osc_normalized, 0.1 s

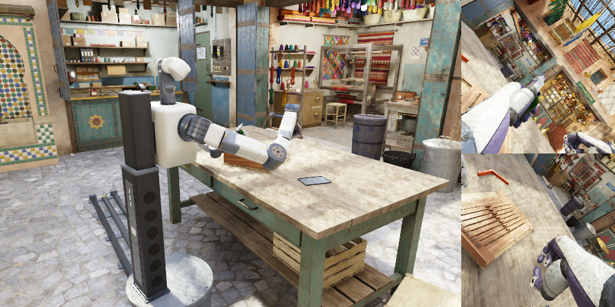R 660 -220 174, 0 0 -100, 82 57 0, 1, tips 17 35 106, 18 59 108, 6 43 74, -10 40 66, -21 39 60. L 575 8 196, 58 -78 23, -76 -62 -19, 0, tips 67 -94 79, 21 -44 86, 5 -36 78, -11 -33 74, -28 -42 76. Base. Camera -670 -1299 609, 62 73 -28, 76 -64 -1

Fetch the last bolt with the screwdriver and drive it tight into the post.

[0.000, 0.000, 0.000, 0.000, 0.000, 0.000, 0.97, 0.000, 0.000, 0.000, 0.000, 0.000, 0.000, 0.000, 0.000, 0.000, 0.000, 0.000, 0.000, 0.000, 0.000, 0.000, -0.001, 0.002, -0.004, 0.000, 0.000, 0.000, 1.00, 0.000, 0.000, 0.000, 0.000, 0.000, 0.000, 0.000, 0.000, 0.000, 0.000, 0.000, 0.000, 0.000, 0.000, 0.000, 0.000, 0.000, 0.000]
